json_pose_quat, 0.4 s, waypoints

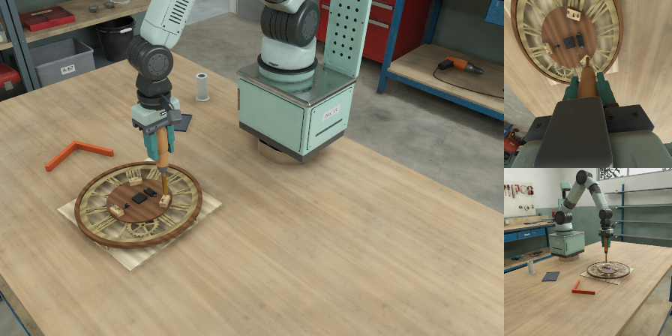R 428 -31 184, 1 0 -100, -100 -2 -1, 34. Camera 889 698 791, -57 -54 -62, -70 71 2
{"arm": {"position": [0.428, -0.031, 0.184], "rotation": [0.001, -0.715, 0.700, -0.004], "gripper": 0.034}}

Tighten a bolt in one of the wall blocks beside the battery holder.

{"arm": {"position": [0.428, -0.031, 0.180], "rotation": [0.001, -0.714, 0.700, -0.002], "gripper": 0.000}}
